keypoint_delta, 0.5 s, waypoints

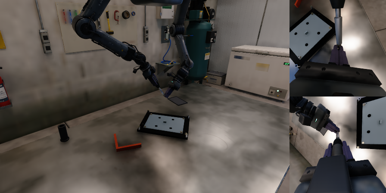R 67 378 1103, 50 83 24, -13 35 -93, 32. L 152 496 1137, -59 73 -34, -30 19 93, 5. Base. Camera 608, 0 40 92, 100 1 0

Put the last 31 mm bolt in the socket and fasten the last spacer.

R500501499475518490526482511 L500500499499497498498501507
